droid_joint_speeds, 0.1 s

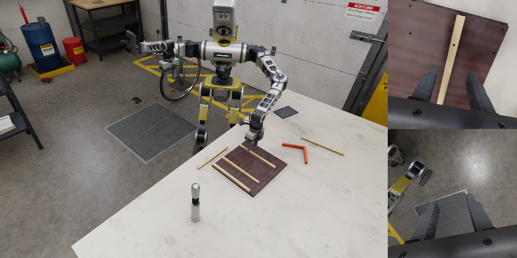R joints 98 72 -71 123 -73 111 5, 329 -292 303, -1 0 -100, 76 -65 -1, 44. L joints 80 28 -95 55 -92 77 -99, 576 238 61, 0 2 -100, -81 59 1, 44. Torso joints 392. Base. Camera 1630 102 1011, -76 -14 -63, -19 98 0

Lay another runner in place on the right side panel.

[0.00, 0.00, 0.00, 0.00, 0.00, 0.00, 0.00, 0.60, 0.17, 0.39, -0.02, 0.17, 0.08, 0.38, -0.14, 0.60, 0.000, 0.000, 0.000, 0.00]
